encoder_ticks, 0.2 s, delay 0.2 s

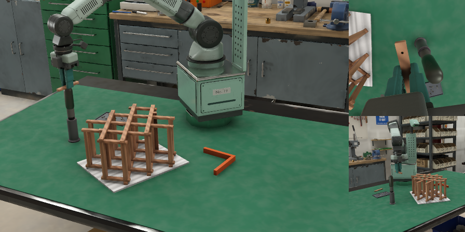R joints 2 47 18 74 -15 62 -19, 582 51 261, 0 0 -100, 60 -80 0, 13. Camera 739 1894 896, -27 -88 -40, -95 31 -3
2075,2579,2254,2886,1880,2756,1828,13

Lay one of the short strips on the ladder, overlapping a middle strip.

1989,2604,2292,2883,1845,2744,1770,0
